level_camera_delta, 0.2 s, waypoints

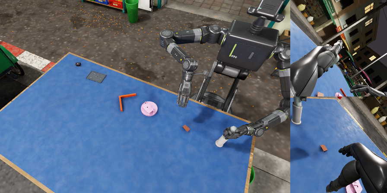R 250 891 628, 0 100 0, -22 0 -98, 96, tips 15 -12 123, 21 104 125, 4 107 126, -13 107 122, -28 104 102. L 446 863 432, -85 -25 47, 44 15 88, 0, tips 62 -97 80, 23 -71 99, 5 -61 95, -12 -56 90, -31 -63 87. Base. Camera 1065, -1 81 59, 100 1 0

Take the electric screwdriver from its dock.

R500500500500500500499t500500500i500502499m500500500l501499500 L498500500501499500500t496498499i500506496m500503497r500502497l500504498 B500500500
